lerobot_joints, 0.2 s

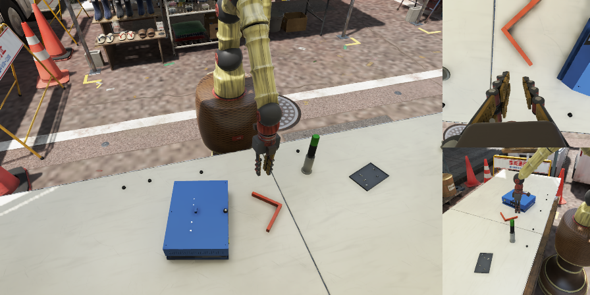R joints -1 7 43 91 -1 39 -8, 554 10 128, 1 -1 -100, 18 -98 2, 26. Torso joints 196. Base. Camera 1221 -277 961, -70 13 -70, 22 98 -4
{"j1.pos": -1.5, "j2.pos": 6.6, "j3.pos": 43.4, "j4.pos": 90.7, "j5.pos": -1.0, "j6.pos": 38.7, "j7.pos": -7.8, "grip.pos": 20, "t1.pos": 196.3, "forward.pos": 0.0, "left.pos": 0.0, "turn_left.pos": 0.0}

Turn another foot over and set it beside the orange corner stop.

{"j1.pos": -6.7, "j2.pos": 2.9, "j3.pos": 44.5, "j4.pos": 94.3, "j5.pos": -0.6, "j6.pos": 38.0, "j7.pos": 6.1, "grip.pos": 20, "t1.pos": 191.2, "forward.pos": 0.0, "left.pos": 0.0, "turn_left.pos": 0.0}
